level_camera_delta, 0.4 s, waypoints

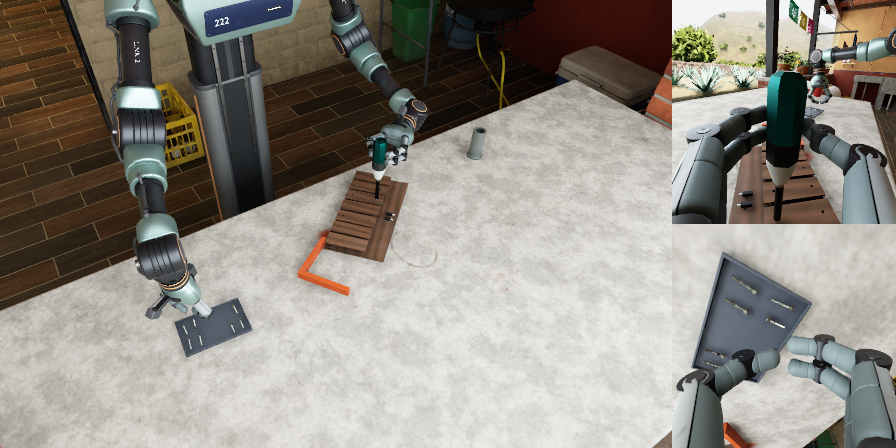R -312 916 664, 0 98 22, -86 -12 50, 6, tips 0 -12 130, 12 11 131, -12 11 131. L 112 797 1053, -46 -7 -89, -89 -1 46, 27, tips 0 23 145, 12 -20 146, -12 -21 146. Base. Camera 964, 0 70 71, 100 0 0

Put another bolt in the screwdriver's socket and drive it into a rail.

R501500500500500500501t500500500i500500500m500499500 L500506501501500500485t500474489i500523490m500521492 B500500500
